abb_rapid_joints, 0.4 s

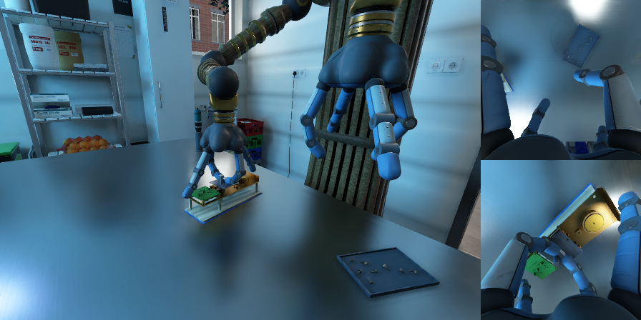R joints 26 56 -99 89 56 -83 -32, 615 -2 71, 0 0 -100, -17 99 0, 12, tips 0 -16 163, 132 0 168, 0 16 163, -132 0 169. L joints 69 74 -102 119 70 -87 6, 559 329 239, 0 0 -100, -70 71 0, 77, tips 0 48 178, 145 0 159, 0 -49 179, -146 0 158. Torso joints 472. Base. Camera 945 519 345, -57 -76 -32, -80 60 1
T_ROB_R: MoveAbsJ [26.3,56.0,-98.8,89.4,55.6,-82.5,-31.6], vmax, fine, tool0;
T_ROB_R: g_MoveTo 11.7;
T_ROB_R: Set_thumb [0.0,-15.6,163.1];
T_ROB_R: Set_index [131.9,0.0,168.2];
T_ROB_R: Set_middle [0.2,15.7,163.1];
T_ROB_R: Set_ring [-131.9,-0.1,168.9];
T_ROB_L: MoveAbsJ [69.3,74.0,-102.5,118.9,69.8,-87.2,6.3], vmax, fine, tool0;
T_ROB_L: g_MoveTo 77.3;
T_ROB_L: Set_thumb [0.0,48.2,178.4];
T_ROB_L: Set_index [144.6,0.0,158.9];
T_ROB_L: Set_middle [-0.3,-48.7,178.9];
T_ROB_L: Set_ring [-145.7,0.1,157.7];
Set_torso [472.0];
Set_base [0.0,0.0,0.0];

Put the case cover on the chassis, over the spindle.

T_ROB_R: MoveAbsJ [26.2,55.4,-99.2,88.4,55.0,-81.8,-32.0], vmax, fine, tool0;
T_ROB_R: g_MoveTo 0.0;
T_ROB_R: Set_thumb [0.0,-13.6,161.4];
T_ROB_R: Set_index [131.4,0.0,168.7];
T_ROB_R: Set_middle [0.2,13.5,161.9];
T_ROB_R: Set_ring [-137.8,-0.1,163.7];
T_ROB_L: g_MoveTo 77.4;
T_ROB_L: Set_index [145.7,0.0,158.2];
T_ROB_L: Set_middle [-0.3,-48.8,178.8];
T_ROB_L: Set_ring [-146.0,0.1,157.5];
Set_base [0.0,-0.1,0.0];
